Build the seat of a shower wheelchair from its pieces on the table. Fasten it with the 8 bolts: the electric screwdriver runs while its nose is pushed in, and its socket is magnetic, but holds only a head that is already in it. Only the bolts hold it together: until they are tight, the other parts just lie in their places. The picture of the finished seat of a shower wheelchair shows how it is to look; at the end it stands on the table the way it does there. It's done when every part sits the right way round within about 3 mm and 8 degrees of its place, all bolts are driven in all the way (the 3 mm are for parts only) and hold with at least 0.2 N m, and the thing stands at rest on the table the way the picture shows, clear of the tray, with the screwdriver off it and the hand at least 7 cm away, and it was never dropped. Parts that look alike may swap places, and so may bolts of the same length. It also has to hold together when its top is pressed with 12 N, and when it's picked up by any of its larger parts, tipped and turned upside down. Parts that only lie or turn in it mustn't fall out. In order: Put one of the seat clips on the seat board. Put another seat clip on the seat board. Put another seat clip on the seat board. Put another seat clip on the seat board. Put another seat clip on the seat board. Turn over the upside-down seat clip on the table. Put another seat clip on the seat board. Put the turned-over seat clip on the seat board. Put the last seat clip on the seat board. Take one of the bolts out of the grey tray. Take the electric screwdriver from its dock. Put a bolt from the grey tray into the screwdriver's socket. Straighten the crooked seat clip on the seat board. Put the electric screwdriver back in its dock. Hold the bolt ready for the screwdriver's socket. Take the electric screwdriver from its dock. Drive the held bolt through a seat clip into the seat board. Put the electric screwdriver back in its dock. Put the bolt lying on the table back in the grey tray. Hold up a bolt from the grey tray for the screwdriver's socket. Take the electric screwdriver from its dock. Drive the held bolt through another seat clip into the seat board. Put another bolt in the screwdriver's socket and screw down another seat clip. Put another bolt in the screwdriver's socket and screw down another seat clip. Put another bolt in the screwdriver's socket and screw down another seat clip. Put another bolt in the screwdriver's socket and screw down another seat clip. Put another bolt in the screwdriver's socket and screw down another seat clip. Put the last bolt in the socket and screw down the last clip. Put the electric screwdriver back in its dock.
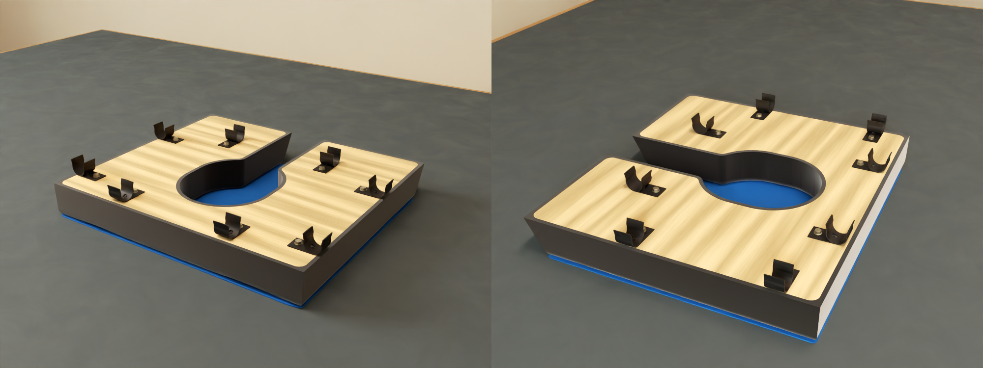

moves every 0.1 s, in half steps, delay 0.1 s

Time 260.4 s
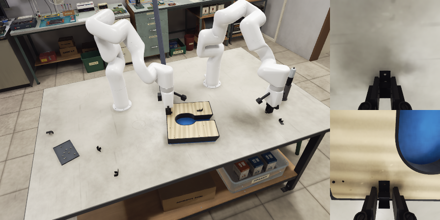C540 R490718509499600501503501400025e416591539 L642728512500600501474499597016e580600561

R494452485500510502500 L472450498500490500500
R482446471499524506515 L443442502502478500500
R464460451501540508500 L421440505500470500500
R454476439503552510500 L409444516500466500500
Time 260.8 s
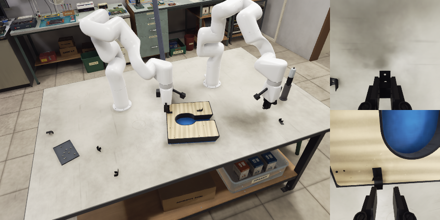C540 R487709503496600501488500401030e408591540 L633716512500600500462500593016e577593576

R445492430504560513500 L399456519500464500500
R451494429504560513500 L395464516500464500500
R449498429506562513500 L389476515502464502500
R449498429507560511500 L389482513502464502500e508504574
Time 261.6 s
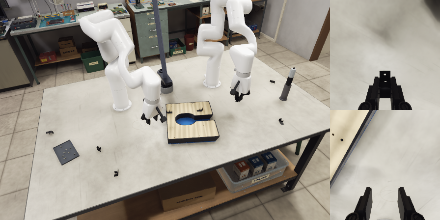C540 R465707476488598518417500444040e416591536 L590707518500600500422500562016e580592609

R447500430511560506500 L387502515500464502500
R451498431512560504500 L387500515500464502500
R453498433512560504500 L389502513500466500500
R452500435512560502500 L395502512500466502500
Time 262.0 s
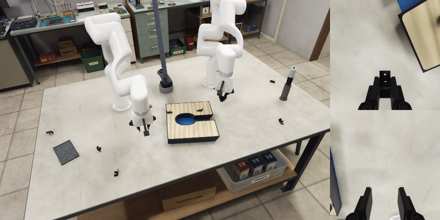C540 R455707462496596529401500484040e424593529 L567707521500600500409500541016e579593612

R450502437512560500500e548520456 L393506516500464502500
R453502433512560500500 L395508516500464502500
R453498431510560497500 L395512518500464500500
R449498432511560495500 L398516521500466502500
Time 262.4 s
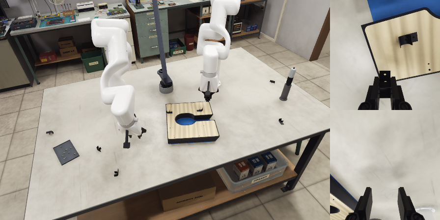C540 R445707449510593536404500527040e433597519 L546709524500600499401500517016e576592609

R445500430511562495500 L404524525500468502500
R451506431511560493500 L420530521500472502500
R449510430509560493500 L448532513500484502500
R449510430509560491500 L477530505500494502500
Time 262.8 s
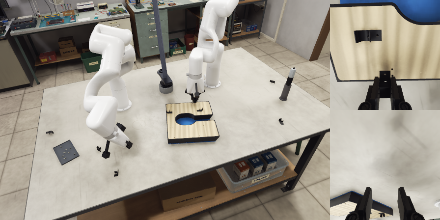C540 R434708434529589534424500565040e435604507 L529714529500600500400500498016e571591602

R455512431507560491500 L496518501
R455512431506560489500 L500508500
R455516429506560489500 L500500498
R455522431506560489500
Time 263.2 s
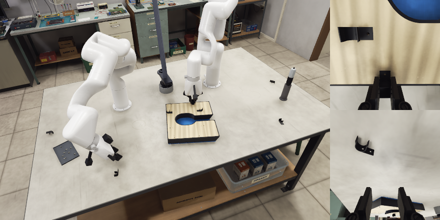C540 R425710420547585523457499590040e431611495 L528717529499600500400499498016e570591599

R462532436504554488500
R467536447499546490500
R480538467499530494500
R497530490
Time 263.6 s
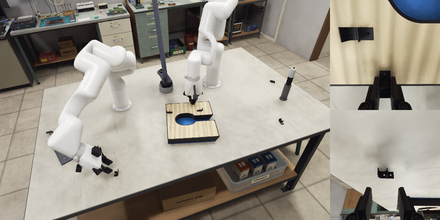C540 R418717409557582508488499599040e427618488 L529717529499600500400499498016e570591600

R506520501
hold
hold
hold
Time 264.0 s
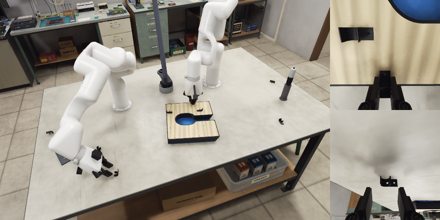C540 R419720409558581507489500599040e427618488 L529717529499600500400499498016e570591600

hold
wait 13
L498500502
L497502504498500502500
L497504504
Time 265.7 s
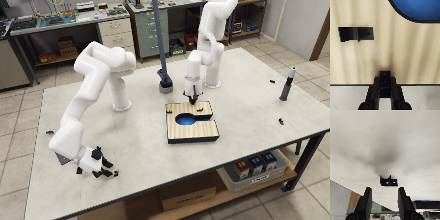C540 R419720409557582507488500599040e427618488 L528717529499600499400499498016e570591600

L498506502
L498506500
L500506500
L500504498
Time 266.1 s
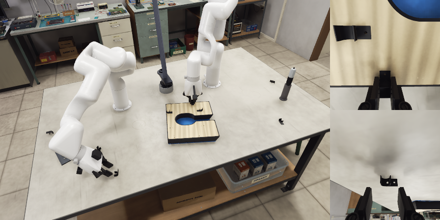C540 R419720409557582507488500599040e427618488 L528718529499600499400499498016e570591599

hold
L500504498
hold
hold
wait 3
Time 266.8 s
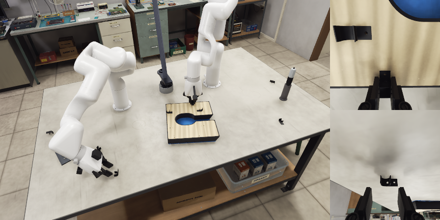C540 R419720409557582507488500599040e427618488 L528718529499600499400499498016e570591599

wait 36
R504508503
R506516503500502500500e510506497
R509526505
R512526504
R512524502
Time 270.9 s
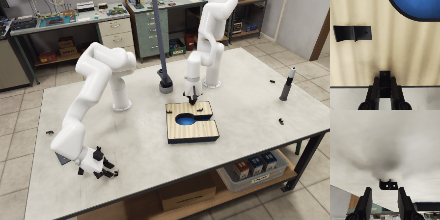C540 R420724410558582506490500599040e429620487 L528718529499600499400499498016e570591599

R512520502
R506512501
hold
hold
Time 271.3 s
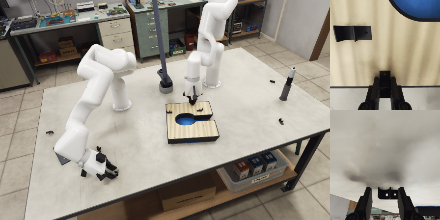C540 R422727410558582506489500599040e429620486 L528718529499600499400499498016e570591599

R500500500500502500472
hold
hold
R500498500
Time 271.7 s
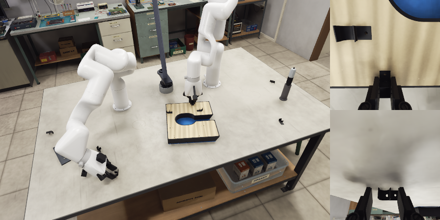C540 R422727410558582506490500600032e429620486 L528718529499600499400499498016e570591599

hold
hold
hold
hold
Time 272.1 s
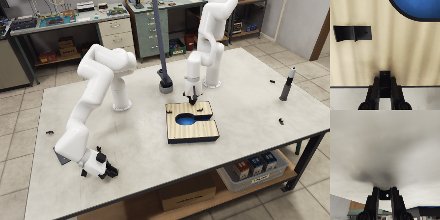C540 R422727410558582506490500600019e429620487 L528718529499600499400499498016e570591599

R500500500500500500490
hold
hold
hold
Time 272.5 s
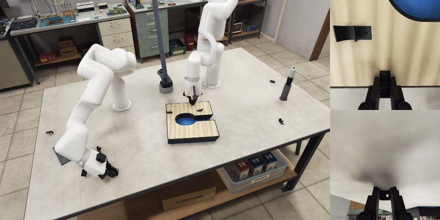C540 R422727410558582506490500600019e429620487 L528718529499600499400499498016e570591599

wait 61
L498502500500500500514
L498502500500500500508
hold
hold
hold
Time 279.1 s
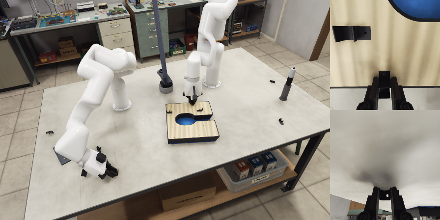C540 R422727410558582506490500600019e429620487 L528718529499600499400499498024e570591598

L502500500
R500498500 L502498500
R500486500500498502500 L502484498
R503470505 L504470499
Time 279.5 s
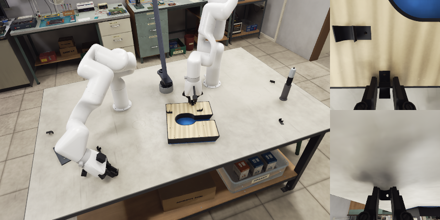C540 R422726410557582506490500599019e429620487 L528718529499600499400499498024e570591599

R511456526499490510500 L515454494
R519456555498482518500 L536452491500498500510
R532452573495476525500 L563462480
R531456581494474529500 L586482475502496500500
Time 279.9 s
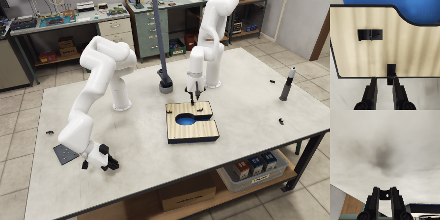C540 R425717419548587509480501598019e433610498 L535709527498600498400498497027e575592609

R537456586494472529500 L601494473e513502512
R539458586494472529500 L601494469500496498500
R541460582492472529500 L599496469
R542464578490472527500 L597498467500498498500
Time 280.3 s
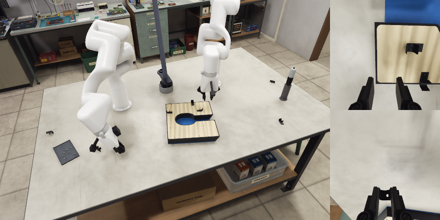C540 R433708436527596511462500592019e430596521 L555708521499600499400499495034e576592610

R548470577490472527500 L601498467
R552476576488472527500 L603498468500496498500
R565480571485472524500 L604496466
R572480566483472524500 L604496466500496498500
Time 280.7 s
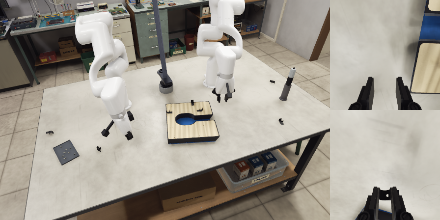C540 R443703451508599506445500583019e405591535 L576707514499600499400499493034e575591605

R574484563483472524500 L602498465
R571490558483472522500 L604502464500496500500
R573494554481472520500 L604504466
R580492549481474520500e510498501 L602502465
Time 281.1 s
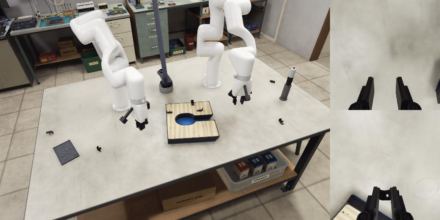C540 R460700464491599491428500569019e401592540 L600707506499600500400499491034e575591594

R586496552479474519500 L604502466500496498500
R588500550479472519500 L602504465
R586504548477472517500 L601506467500496498500
R585502544476472515500 L599508467
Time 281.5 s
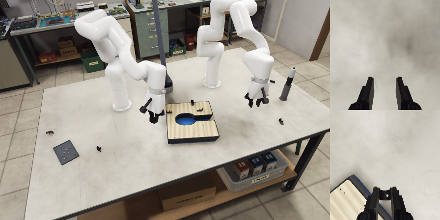C540 R476700473483595475417499556019e408591539 L618708500499600500401499489034e576592580

R584506538476474513500 L598510465498496500500
R588508532476472513500 L602514463
R589510526474474513500 L600518465500496498500
R594510525472474510500 L596522463
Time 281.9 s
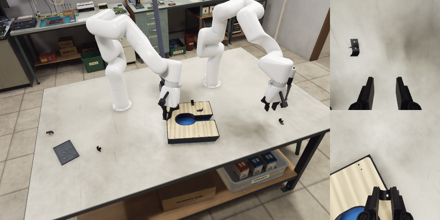C540 R493702479480588456408499540019e422591539 L639711493499600500401499486034e580598564

R596514519473472508500 L579530470
R595516511473472508500 L559536480
R594518505473474506500 L530536490498498500500
R602522506471472504500 L513532496
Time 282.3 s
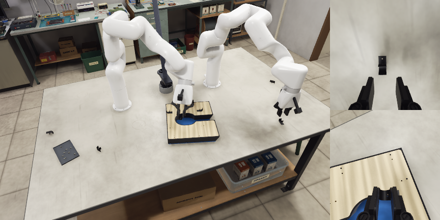C540 R513705482485577437402499522019e438595539 L652717488499600500401499485034e586605553

R599524499471472504500e584538518 L502518500
R600524495471472502500
R592524490472474500500
R580528491476478499500
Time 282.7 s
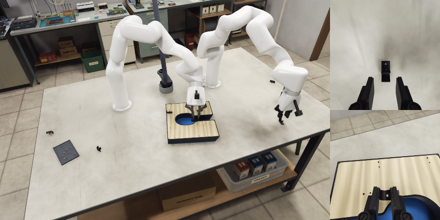C540 R533710482497563422400499503019e455603543 L652720488500600499401500485034e586606553

R549530495486486498500
R521526495494494499500
R505516497
hold
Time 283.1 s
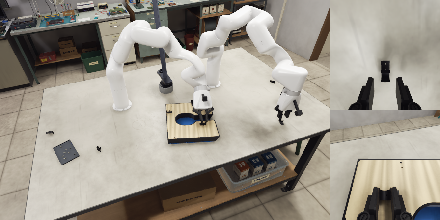C540 R540715481502557418400499497019e462608544 L652720488500600499401500485034e586606553

hold
hold
hold
hold
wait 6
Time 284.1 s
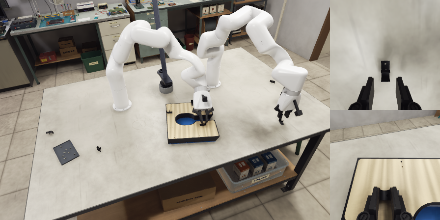C540 R539715481502557418400499497019e462608544 L652720488500600499401500485034e586606553

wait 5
R502502498500502500500
R503502496
R503504496500502500500
hold
R502502498
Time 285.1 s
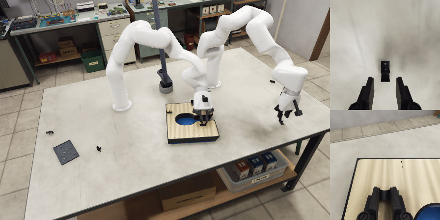C540 R540716481501557418400499498019e463609544 L652720488500600499401500485034e586606553

R502502498
R502504498
R500504500
R500504500
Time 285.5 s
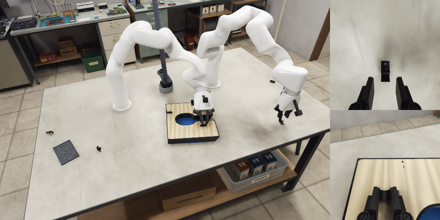C540 R540716480501557418400499498019e463609543 L652720488500600499401500485034e586606553

hold
R500504500
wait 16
R498504502
hold
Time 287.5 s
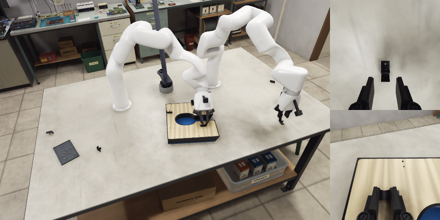C540 R540717480501557418400499499019e463610544 L652720488500600499401500485034e586606553

hold
hold
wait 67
L500506500
L500518500e498510488
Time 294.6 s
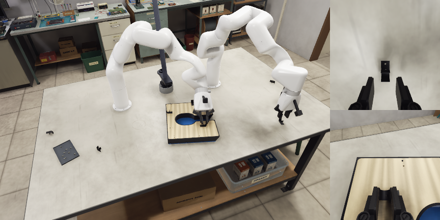C540 R540717480501557418400499498019e463610544 L652720488500600499401500485034e586606553

L500530500
L498530498
L502524500
L500524500
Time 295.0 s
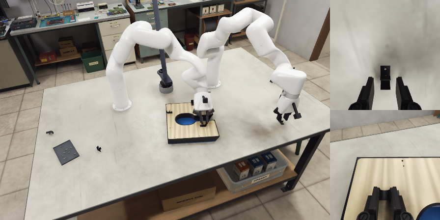C540 R540717480501557418400499498019e463610544 L652725488500600500401500485034e587609550

L500520500
hold
L500502498
hold
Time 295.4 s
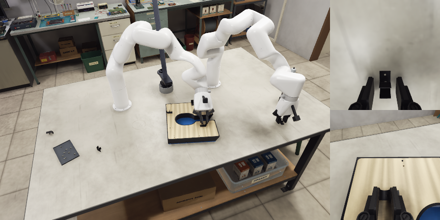C540 R540717480501557418400499498019e463610544 L652728488500600499401500485034e587610548

L500500500500498500475
hold
L500500500500500500500
hold
hold
